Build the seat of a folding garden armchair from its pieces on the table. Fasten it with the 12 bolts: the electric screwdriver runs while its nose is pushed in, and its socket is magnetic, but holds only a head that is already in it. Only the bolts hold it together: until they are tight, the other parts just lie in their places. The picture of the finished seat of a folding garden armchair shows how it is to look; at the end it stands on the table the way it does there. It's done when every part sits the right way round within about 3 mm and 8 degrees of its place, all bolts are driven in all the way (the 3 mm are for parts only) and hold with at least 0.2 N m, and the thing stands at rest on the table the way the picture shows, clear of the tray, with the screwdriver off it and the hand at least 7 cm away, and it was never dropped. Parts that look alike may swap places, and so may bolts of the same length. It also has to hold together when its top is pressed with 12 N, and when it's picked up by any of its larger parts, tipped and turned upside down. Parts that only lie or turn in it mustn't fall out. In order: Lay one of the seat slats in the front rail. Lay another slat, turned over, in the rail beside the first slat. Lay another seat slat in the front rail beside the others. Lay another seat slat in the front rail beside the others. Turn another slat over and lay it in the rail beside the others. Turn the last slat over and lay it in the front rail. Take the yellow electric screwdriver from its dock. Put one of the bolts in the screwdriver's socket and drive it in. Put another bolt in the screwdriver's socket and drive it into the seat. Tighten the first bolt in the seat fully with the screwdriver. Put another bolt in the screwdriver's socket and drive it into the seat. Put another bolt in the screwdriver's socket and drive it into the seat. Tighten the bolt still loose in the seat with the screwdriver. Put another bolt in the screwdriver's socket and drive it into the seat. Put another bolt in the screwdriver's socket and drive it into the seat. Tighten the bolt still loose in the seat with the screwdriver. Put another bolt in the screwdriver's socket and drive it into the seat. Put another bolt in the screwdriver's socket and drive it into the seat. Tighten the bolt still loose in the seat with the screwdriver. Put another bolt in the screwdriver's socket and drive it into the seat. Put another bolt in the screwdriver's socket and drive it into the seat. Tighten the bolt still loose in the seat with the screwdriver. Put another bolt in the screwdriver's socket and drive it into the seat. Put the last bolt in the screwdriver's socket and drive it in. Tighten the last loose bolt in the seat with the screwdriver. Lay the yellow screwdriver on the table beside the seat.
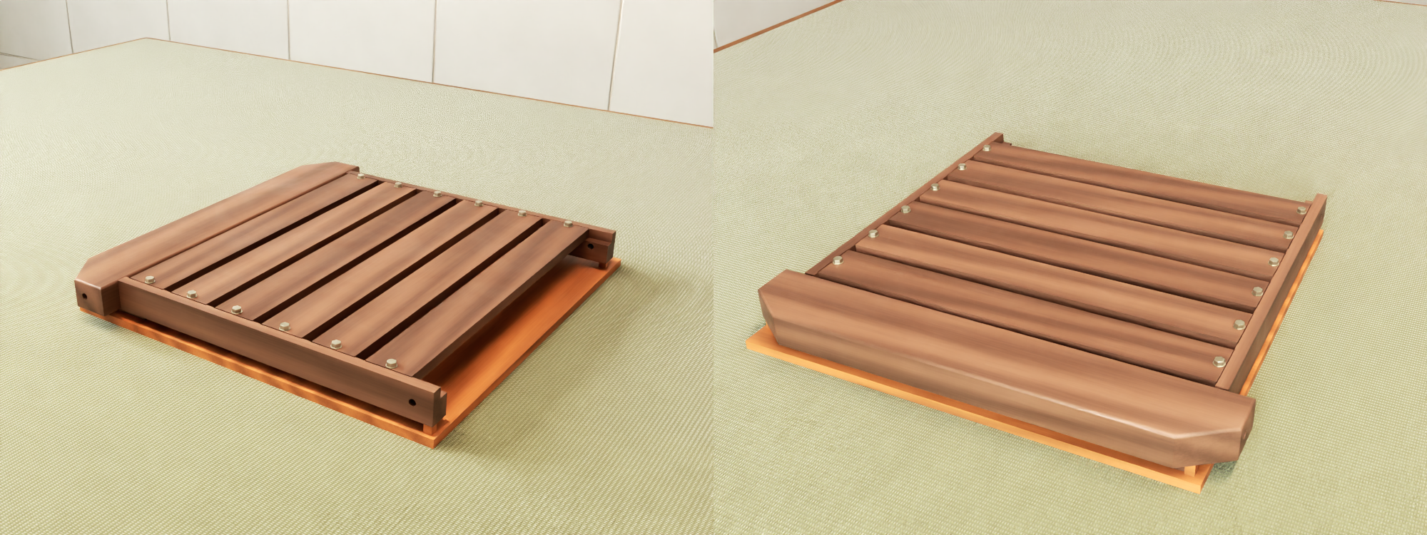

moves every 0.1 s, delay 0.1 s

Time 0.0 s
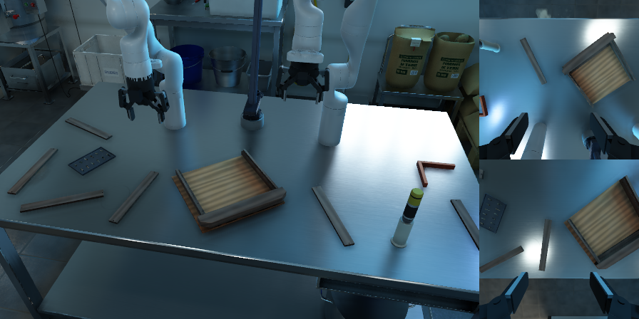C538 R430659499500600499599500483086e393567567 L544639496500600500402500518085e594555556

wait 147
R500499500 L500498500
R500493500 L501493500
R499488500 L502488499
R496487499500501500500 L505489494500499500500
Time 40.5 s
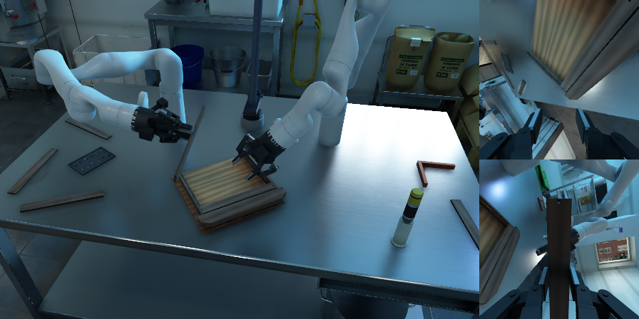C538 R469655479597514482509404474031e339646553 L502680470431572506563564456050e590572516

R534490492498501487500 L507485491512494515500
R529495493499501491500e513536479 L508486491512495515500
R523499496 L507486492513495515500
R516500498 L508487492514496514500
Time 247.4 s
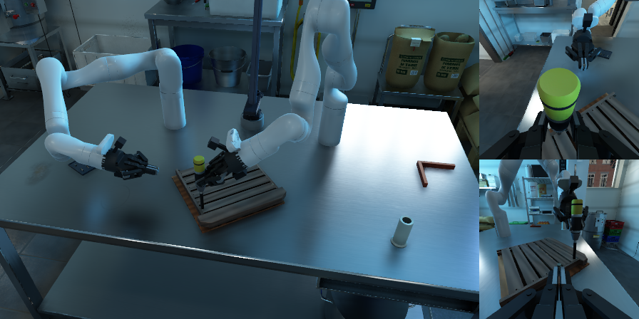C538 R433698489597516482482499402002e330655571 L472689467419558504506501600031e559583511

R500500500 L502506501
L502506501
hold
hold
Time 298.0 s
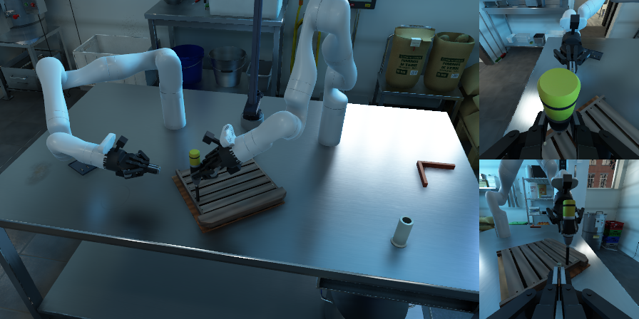C538 R433698489597516482482499402002e330654572 L467689476419558509511501599031e559582511

hold
L500502501
L500500500
L499499500
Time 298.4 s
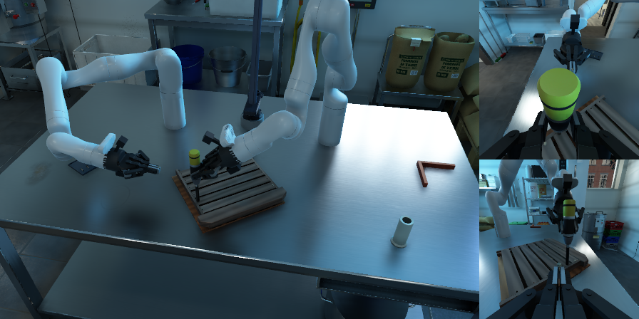C538 R433698489597516482482499402002e330654572 L467689476419558509511500599031e559582512

L499500500
hold
hold
hold
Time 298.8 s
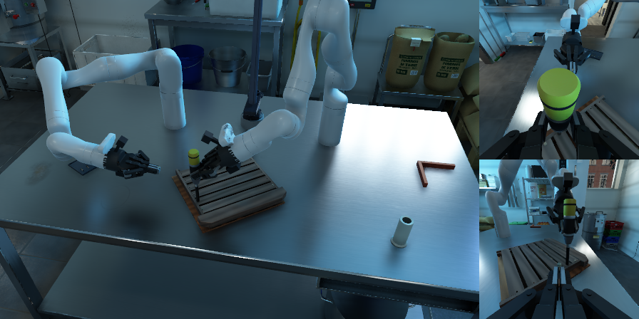C538 R433698489597516482482499402002e330654572 L467689476419558509511500599031e558582512

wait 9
L500499500
L500498500
L500497500
L501496501
L501495501
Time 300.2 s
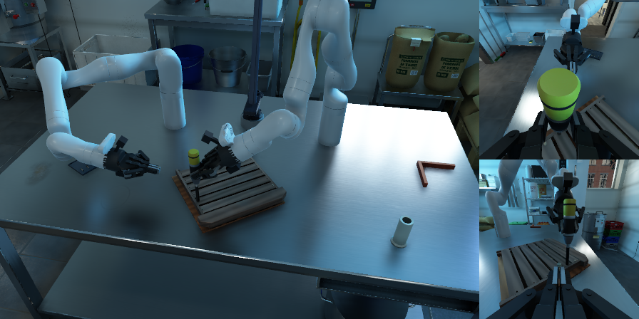C538 R433698489597516482482499402002e330654572 L467689476419558509511500599031e558582512

hold
L500495500
hold
hold
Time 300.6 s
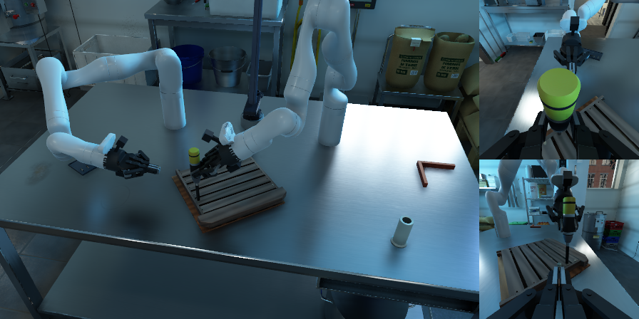C538 R433698489597516482482499402002e330654572 L467687476420559509511500599031e559581513

hold
hold
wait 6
L500498500
L500497500
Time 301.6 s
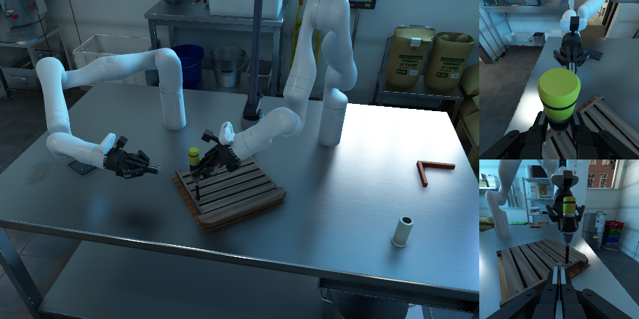C538 R433698489597516482482499402002e330654572 L467687476419559509511500599031e559581513

L500494500
L500492499
L499489499
L499486500
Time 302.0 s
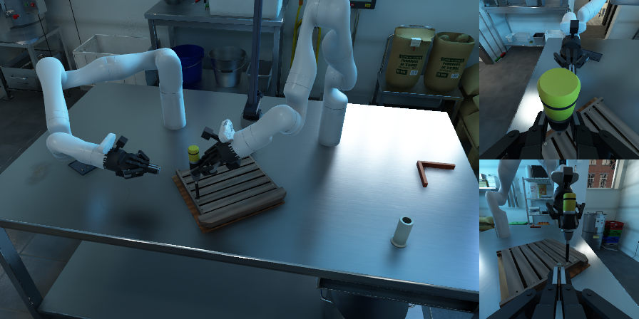C538 R433698489597516482482499402002e330654572 L467684476419559509511500599031e559580514

L497478502e499490515
L493470502
L483465507
L473464512
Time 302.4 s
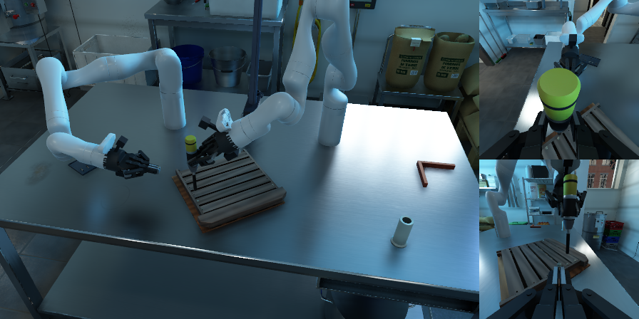C538 R433698489597516482482499402002e330654572 L464673477419558509511500599031e559575521

L465466515
L463469514499499500500
L463471515
L462471515
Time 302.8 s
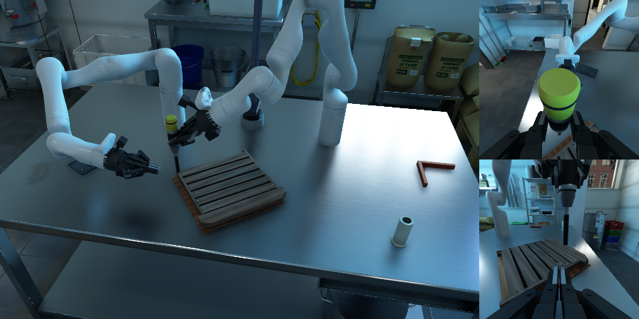C538 R433698489597516482482499402002e330654571 L449660483420559508511500599031e554572529

L465477514
L470486512
L481500507
L491510503
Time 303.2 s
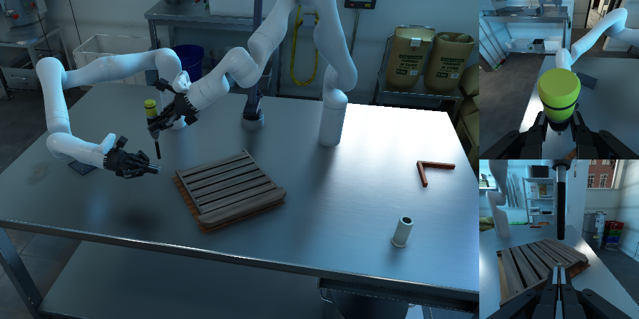C538 R433698489597516482482499402002e330654571 L436654489420559508511500599031e549572533

L498513500
L500509500
L500502500
hold
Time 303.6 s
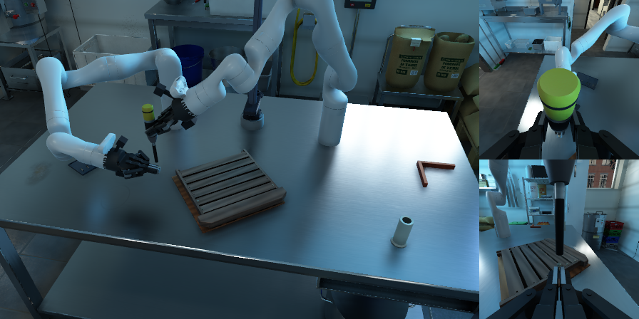C538 R433698489597516482482499402002e330654572 L435658489419559508510500599031e548573532

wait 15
L501501500
L503504499
L504507499
L504508499
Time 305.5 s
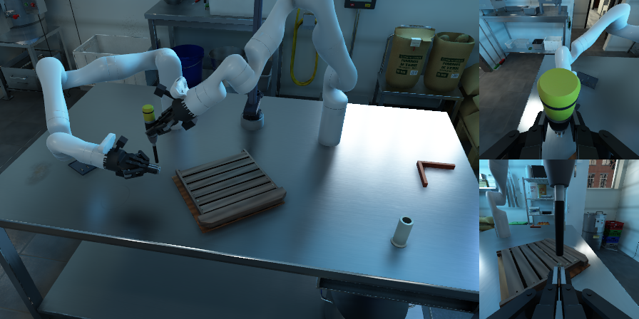C538 R433698489597516482482499402002e330654572 L436659488419559508510501599031e548574531

L502506501
L500505500
L500504500
L501503500
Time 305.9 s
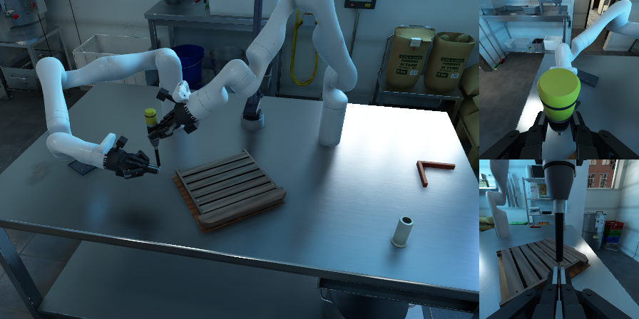C538 R433698489597516482482499402002e330654572 L437662488419559508510500599031e548574530

L501502501
R500499500 L501502500
L501503501
L500503501
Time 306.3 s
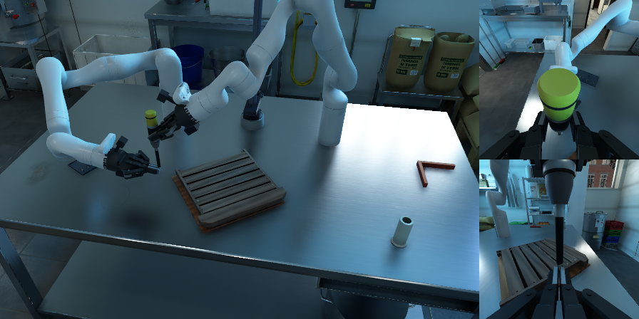C538 R433698489597516482482499402002e330654571 L437663488419558508510501599031e548574530

L499503501
L498503501
L498503501
hold
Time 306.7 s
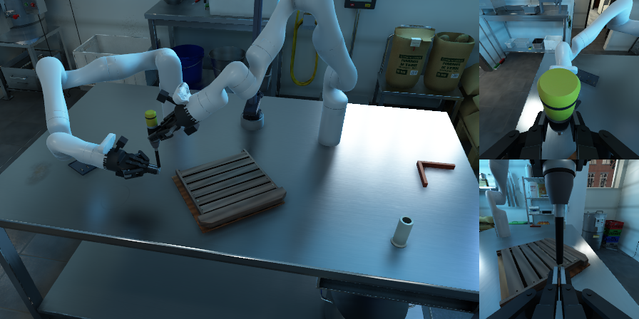C538 R433698489597517482482499402002e330654572 L436663489419559508510501599031e548574530

L499503501
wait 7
L500504501
L501506501
L502507501
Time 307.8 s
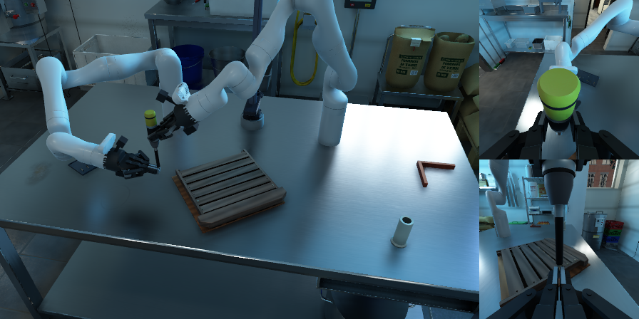C538 R433698489597517482482499402002e330654571 L436663489419559508510501599031e548574530

L502509501
L501509501
L501509500
hold
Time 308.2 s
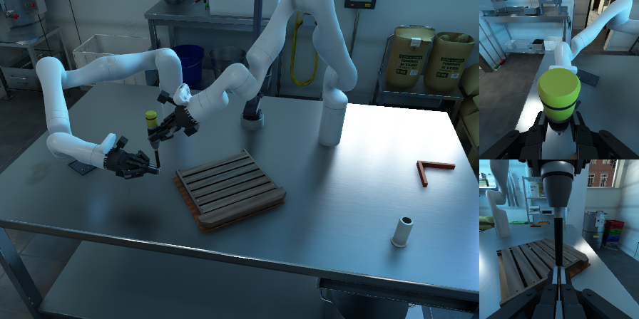C538 R433698489597517482482499402002e330654571 L436664489419558508510501599031e548575529

hold
L501505500
L501500500
L501498500
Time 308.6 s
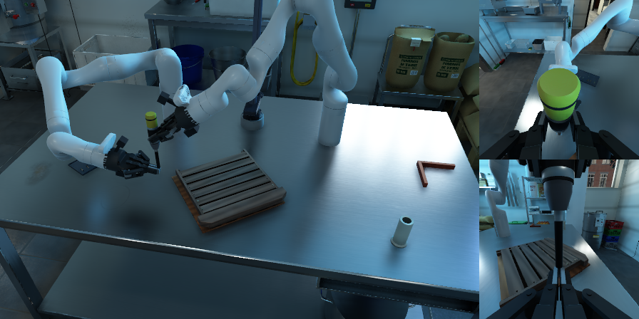C538 R433698489597517482482499402002e330654571 L436664489419558508510501599031e548575529

L500499500
hold
hold
hold
hold
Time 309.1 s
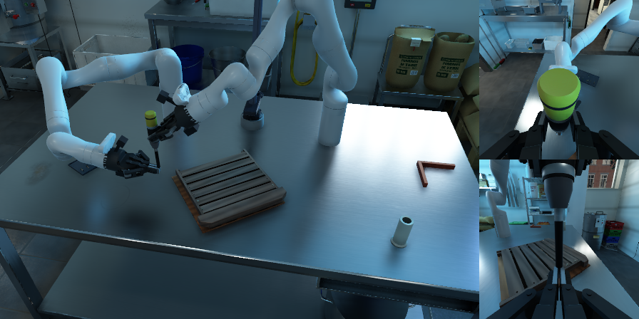C538 R433698489597516482482499402002e330654571 L436664489419558508510501599031e548575529

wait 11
R499500500500500500514
R499500500500500500505
hold
hold
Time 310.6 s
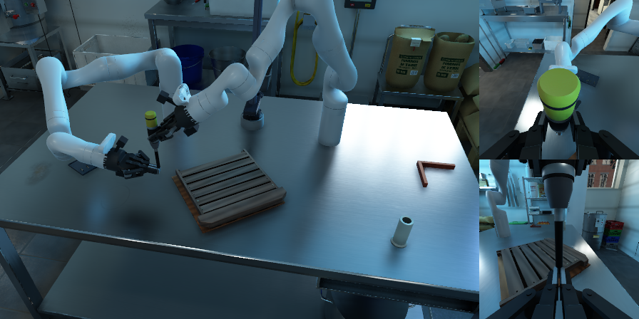C538 R433698489597516482482499402010e330654572 L437665489420559508510500599031e547575529

hold
hold
hold
L500495500
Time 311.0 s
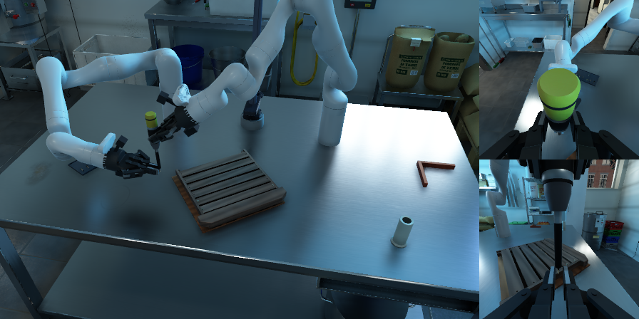C538 R433698489597516482482499402011e330654572 L437664489420559508510500599031e547575529

L500493499
L501491499
L501490499
R498499500 L500487500
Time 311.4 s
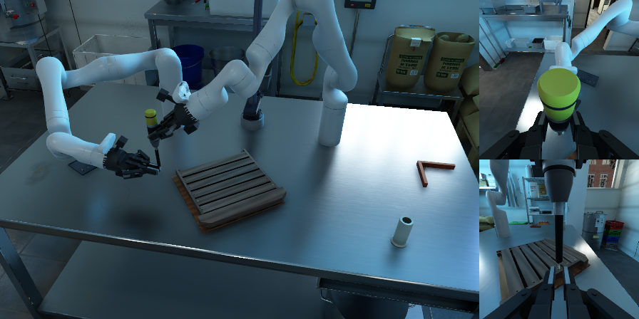C538 R433698489597516482482499402011e330654572 L437661489420559508510500599031e548574530

R494498501 L499484500
R489496501 L501484501
R486494502501500500500 L505485501
R483493503504501501500 L518489502
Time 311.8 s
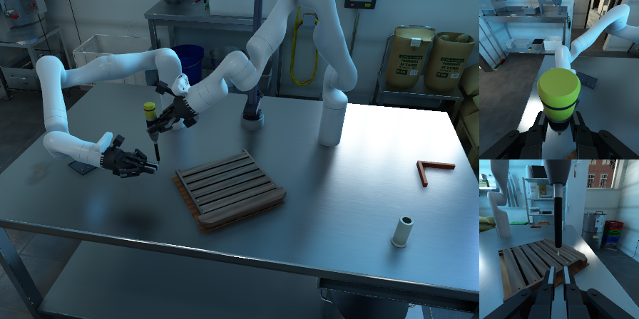C538 R429696490597516482482499402011e329653573 L437655489419559508510501599031e550572533

R481492505507501501500 L532496504500502500500
R481493506512502502500 L543503505500503500500
R483495507516503503500 L548507507501504500500
R484497507517504504500 L550509508501504500500e523490504
